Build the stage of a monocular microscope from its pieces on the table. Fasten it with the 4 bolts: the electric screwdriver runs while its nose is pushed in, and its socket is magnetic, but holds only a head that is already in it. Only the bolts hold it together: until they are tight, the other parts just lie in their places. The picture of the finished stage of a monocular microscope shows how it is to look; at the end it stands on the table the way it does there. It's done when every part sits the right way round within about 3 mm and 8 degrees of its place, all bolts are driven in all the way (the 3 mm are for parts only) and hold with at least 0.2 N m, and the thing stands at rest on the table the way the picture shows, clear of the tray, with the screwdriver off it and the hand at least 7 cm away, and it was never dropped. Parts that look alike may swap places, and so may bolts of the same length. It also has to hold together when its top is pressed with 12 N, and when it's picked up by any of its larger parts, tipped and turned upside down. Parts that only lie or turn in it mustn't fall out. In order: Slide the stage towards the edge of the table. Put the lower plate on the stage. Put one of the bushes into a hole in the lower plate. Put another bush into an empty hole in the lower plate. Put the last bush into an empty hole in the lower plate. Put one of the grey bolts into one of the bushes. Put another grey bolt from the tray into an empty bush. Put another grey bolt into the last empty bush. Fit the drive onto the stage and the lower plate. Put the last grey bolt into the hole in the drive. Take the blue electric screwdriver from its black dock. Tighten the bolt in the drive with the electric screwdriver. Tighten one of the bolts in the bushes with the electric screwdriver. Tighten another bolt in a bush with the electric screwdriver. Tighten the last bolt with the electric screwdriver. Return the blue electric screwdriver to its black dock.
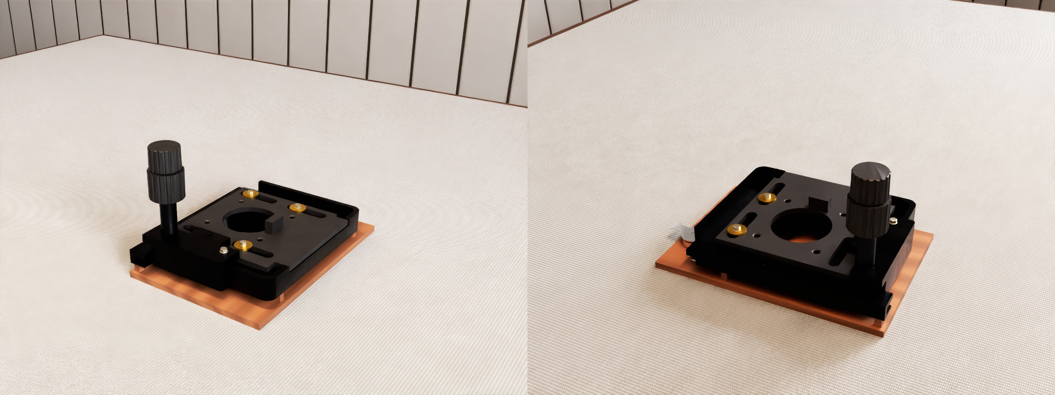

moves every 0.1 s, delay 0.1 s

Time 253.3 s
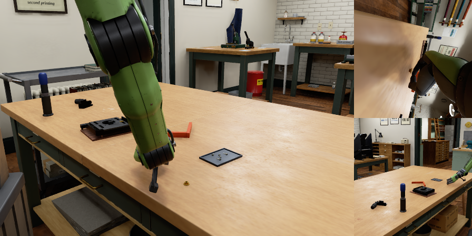C517 R489601452546550573415500553000t518537606i519556607m506543573r490540566e479512369

R498498497i500501501m500501502
R499495497500499500500
R499493498500499500500
R499494499
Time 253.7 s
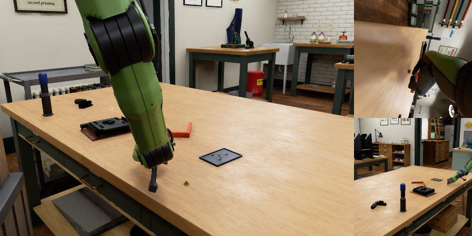C517 R488599451545550574415500552000t518537606i519556608m506544574r490540566e481511366

hold
hold
hold
R500500500
hold
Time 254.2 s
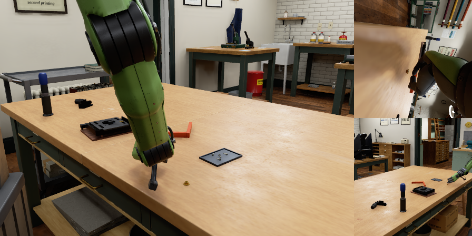C517 R488598451545551574415500552000t518537606i519556608m506544574r490540566e481511365

hold
R500500500
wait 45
R500498500
R500496500500499500500t500495501i499505500
R500494499t500490502i499510500
R500492500501499500500
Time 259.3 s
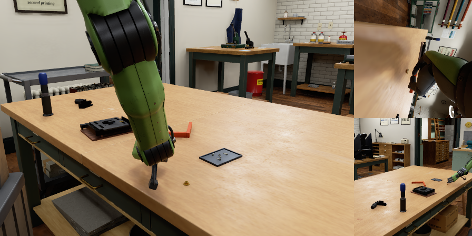C517 R488597451545551574414500552001t518535607i518559608m506544574r490540566e482510364

R500492500500499500500t500494501
R500492500500499500500t500498499
R500495500
hold
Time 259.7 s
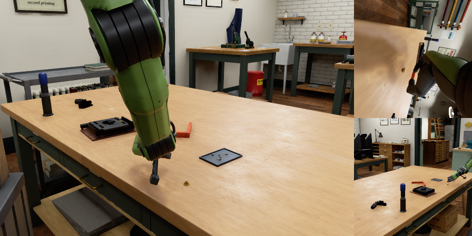C517 R488594451543550575414500550012t518528607i518566608m506544574r490540566e484509361

hold
R500500500
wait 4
B500500503
R496499502500500499500 B500500514
R488497507501499499500 B500500532
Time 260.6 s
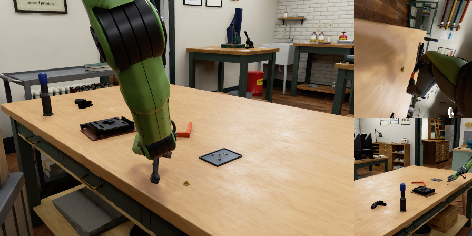C517 R487594451543550575413500550013t518528607i518566608m506544574r490540566e484509362

R478496511502499498500 B500500550
R473496513502499498500 B500500560
R477498510501499498500 B500500563
R486499504 B500500558
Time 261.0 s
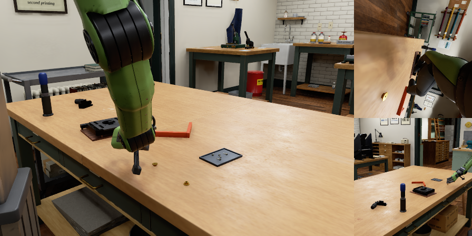C517 R462593464531547582406501535013t518528607i518566608m506544574r490540566e476511373

R498499499 B500500548
R511500496499500501500 B500500532
R522501495499501502500
R528503494498501502500
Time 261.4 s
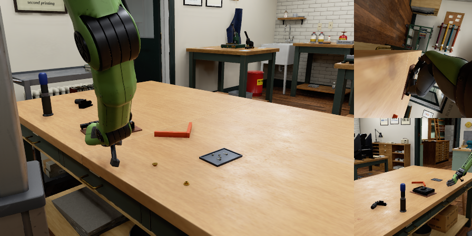C517 R448593469521548585403501523013t518528607i518566608m506544574r490540566e475510379

R525503494498501501500
R516503496
R507501499
hold
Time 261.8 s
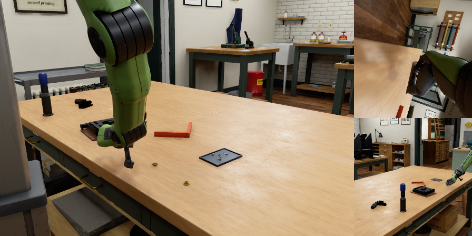C517 R457594467521550584403500524013t518528607i518566608m506544574r490540566e478509380

hold
hold
hold
hold
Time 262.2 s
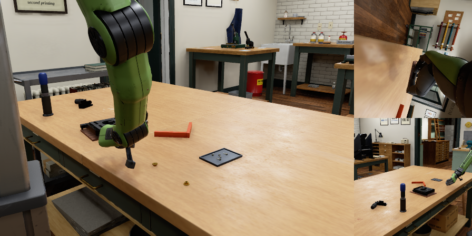C517 R458594467521550584403500524013t518528607i518566608m506544574r490540566e478509380

hold
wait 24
R502500501499501500500
R509500505497502501500
R516500508494505503500
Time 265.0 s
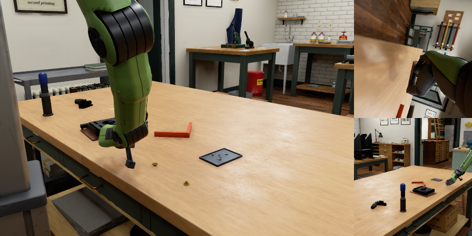C517 R458594468522551583403500525013t518528607i518566608m506544574r490540566e479508380

R521500510491508506500
R522500508489510508500
R519499503489511509500
R514499498489511510500
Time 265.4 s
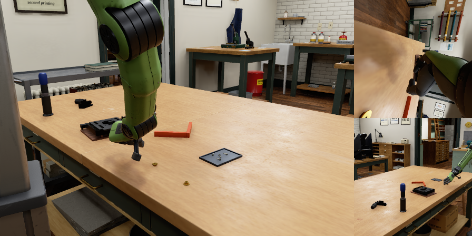C517 R468594471526566571408495539013t518528607i518566608m506544574r490540566e485506383

R509499495490511511500
R506499492490511511500
R504499491491510511500
R504499489491511511500
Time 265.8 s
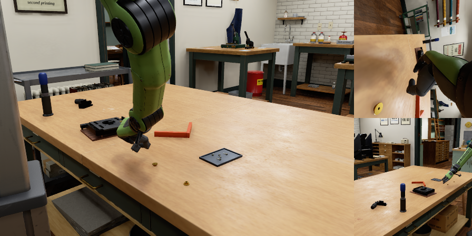C517 R471595468525578557416488552013t518528607i518566608m506544574r490540566e489503381

R504498488491511512500
R504498487491511511500
R504498486491511511500
R505498486491512511500
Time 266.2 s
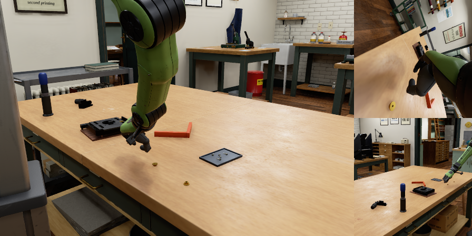C517 R473594462519589542428483567013t518528607i518566608m506544574r490540566e493500379

R507499487491512510500
R508500488491513510500
R509500489491513509500
R511501490492513509500
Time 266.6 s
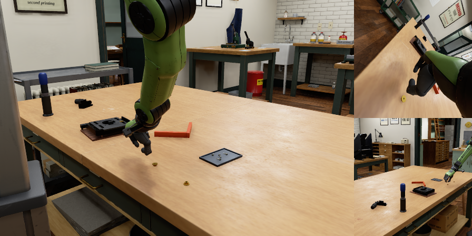C517 R476595456511596527444484581013t518528607i518566608m506544574r490540566e497497377

R513501492492514508500
R514502493492515507500
R514504495492516506500
R515506497493516505500
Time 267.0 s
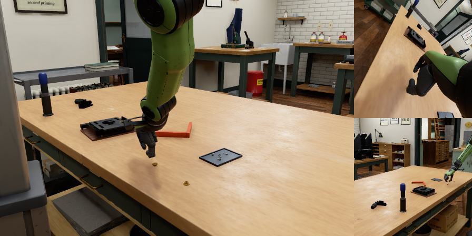C517 R481595452504599514465489593013t518528607i518566608m506544574r490540566e499495377

R515507498494516504500
R514508499494516503500
R510509500495514502500
R506508500496511501500
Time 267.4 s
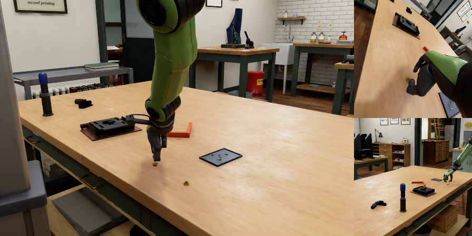C517 R488599450500600503490497599013t518528607i518566608m506544574r490540566e499496378

R503506500498507501500
R502504500499504500500
hold
hold
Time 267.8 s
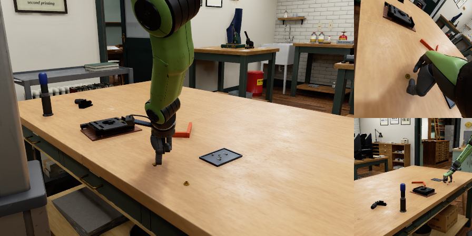C517 R489601450500600500497500600013t518528607i518566608m506544574r490540566e497497379

R500500500500500500500
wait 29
R499501500
R497502500
R496503500
R496504500
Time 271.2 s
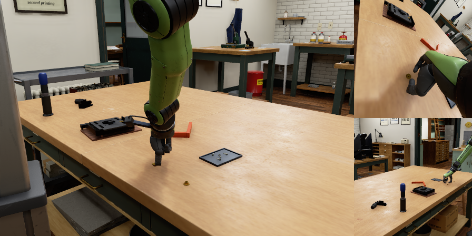C517 R488602450500600500497500600013t518528607i518566608m506544574r490540566e496498379

R497504500
R497504499500499500500
R497504499
R497505499
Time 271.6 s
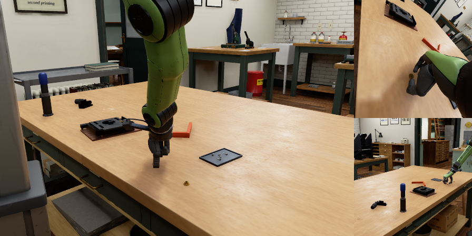C517 R486604450500600500497500600013t518528607i518566608m506544574r490540566e494499379

R497504500
R498502500
R499501500
hold
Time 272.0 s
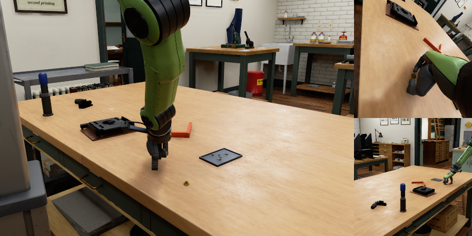C517 R486605450500600500497500600013t518528607i518566608m506544574r490540566e493500380

R500501500
R500501500
R500502500
Ri499501500
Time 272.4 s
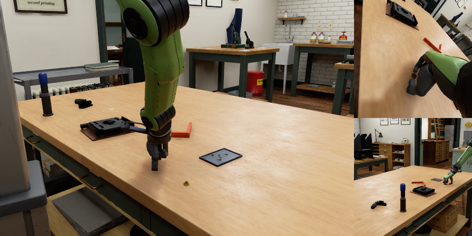C517 R486605450500600501497499600012t518527607i518566607m506544574r490540566e493500380

R500500500
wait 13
Rt500501500
R501499499i500500501
R502498499500501500500t500503500i500497501
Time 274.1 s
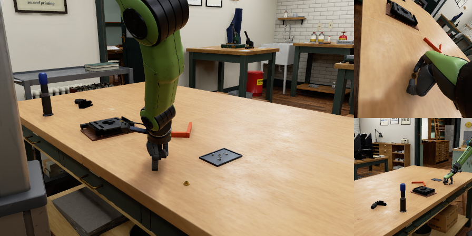C517 R486605450500600500497500600012t518528607i517567608m506544574r490540566e493500380

R501498500t500502499i500498499m500500499r500500499
R500498500500500500500t500502499i500497499m500500497r500500497
Rt500502499i500498499
Rm500500497r500500497
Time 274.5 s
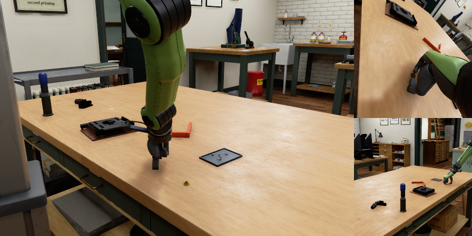C517 R486605450500600500497500600008t518531606i518563607m506544572r490540564e494500379

Rm500500497r500501497
Rt500501500i500499500m500500497
Rt500501500
Rt500501500i500499500
Rt500501500i500499500
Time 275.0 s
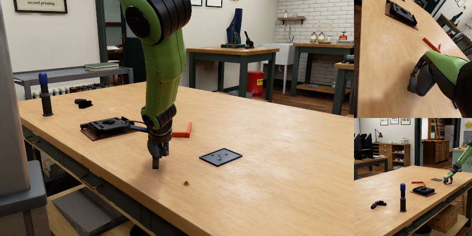C517 R486605450500600500497500600004t517533606i518561607m507544568r490541561e494500379

Rt500501500i500499500
Rt500501500i500499500
Rt500501500i500499500
Rt500501500i500498500
Rt500501500
Rt500501500
Rt500502500
hold
Ri500498499
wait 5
R500499500
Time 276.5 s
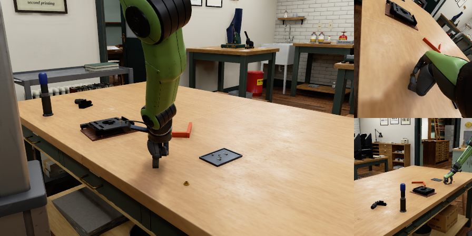C517 R486604450500600500497500600002t517535606i518560607m507544568r490541561e494500379

R500498500
R500497500
R499495500
R499493500500499500500
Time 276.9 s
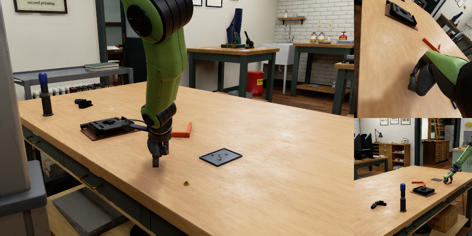C517 R486603450500600500497500600002t517535606i518560607m507544568r490541561e495499379

R500492499
R500494499t500502499
Ri500499500
hold
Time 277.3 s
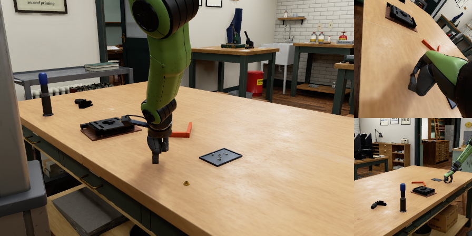C517 R486601450500600500496500600002t517535606i518560607m507544568r490541561e497497378

R500500500
Ri500498499
hold
hold
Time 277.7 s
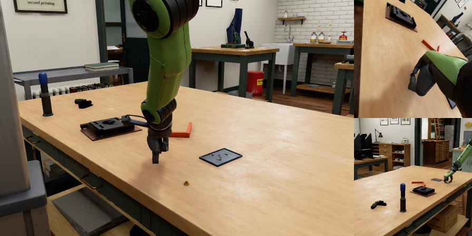C517 R486601450500600500496500600002t517535606i518560608m507544568r490541561e497497378

hold
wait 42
R502498501500499500500
R508492503501497499500
R515484506503493498500
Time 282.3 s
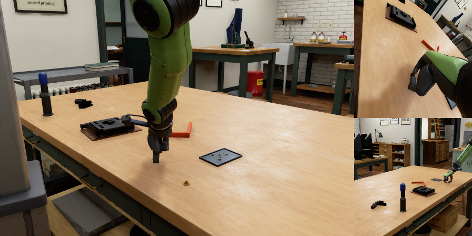C517 R488600450500600501494499600002t517535606i518560608m507544568r490541561e498496379

R521475509504489497500
R523468510504485496500
R519465510504483496500
R513466508503482497500
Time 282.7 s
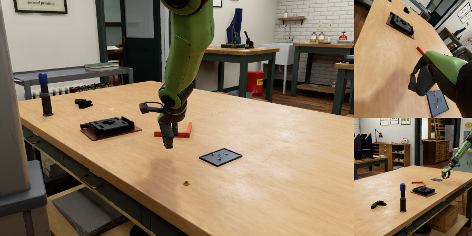C517 R497585455505600508471494595002t517535606i518560608m507544568r490541561e510484382

R506468507502483498500
R501470505500483498500
R497473502499482499500
R494476499499482500500
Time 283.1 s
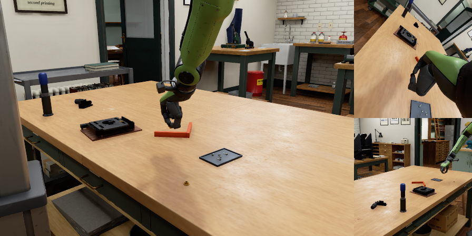C517 R497574457505599510450494586002t517535606i518560608m507544568r490541561e519469389

R490478496497482501500
R486479493496483501500
R484481491495483501500
R483483490495484502500
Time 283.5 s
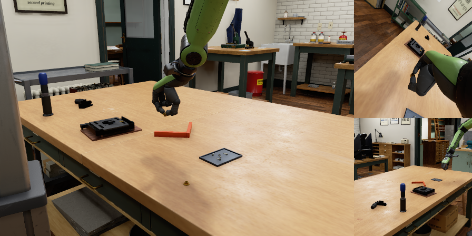C517 R492566454502600506430497571002t517535606i518560608m507544568r490541561e523457399

R485487490495486502500
R489491491496489501500
R492494494497493501500
R495496496498496501500
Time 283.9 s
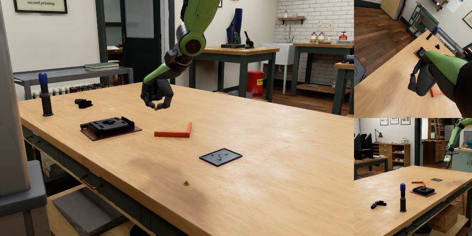C517 R487561451500600500419500559002t517535606i518560608m507544568r490541561e523450406

hold
hold
hold
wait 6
R500504500e500504500
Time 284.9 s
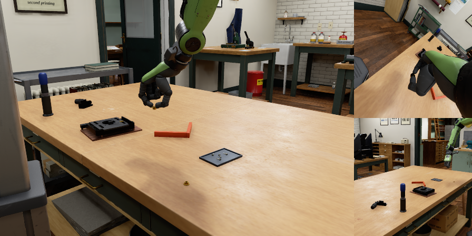C517 R486561450499600499418500557002t517535606i518560608m507544568r490541561e523449407

R500512500e500512500
R500520500e500520500
R500526500e500526500
R499528501e500528501
